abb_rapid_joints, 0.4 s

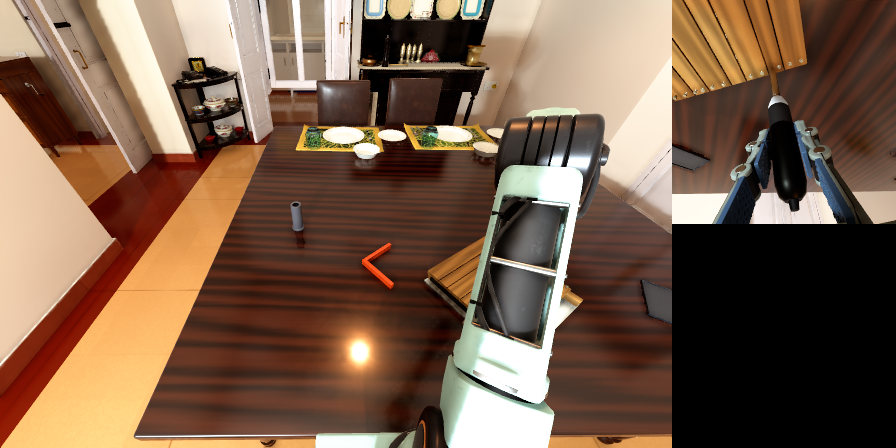R joints 21 46 -19 67 2 42 25, 625 -441 208, 26 -42 -87, 85 53 0, 29. Torso joints 303. Base. Camera 2 136 688, 76 -1 -65, -1 -100 0
MoveAbsJ [21.3,46.1,-19.2,67.0,1.6,41.6,25.5], vmax, fine, tool0;
g_MoveTo 29.0;
Set_torso [303.1];
Set_base [0.0,0.0,0.0];

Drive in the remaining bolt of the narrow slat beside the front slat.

MoveAbsJ [21.3,47.2,-19.1,67.5,1.7,40.4,25.7], vmax, fine, tool0;
g_MoveTo 0.3;
Set_base [0.0,-0.1,0.0];
